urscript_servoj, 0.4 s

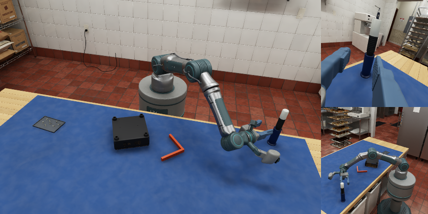R joints -39 64 63 83 87 57, 421 630 133, -64 75 -13, 76 64 -7, 55. Torso joints 56. Base. Camera 1374 280 884, -79 -17 -59, -23 97 3
servoj([-0.6756, 1.1194, 1.1019, 1.4570, 1.5229, 0.9888])
rq_move(99)
set_torso([0.056])
set_base([0.000, 0.000, 0.0000])

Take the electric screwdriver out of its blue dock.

servoj([-0.7160, 1.1957, 1.0211, 1.5813, 1.5580, 0.9249])
rq_move(100)
set_base([0.000, 0.000, 0.0002])
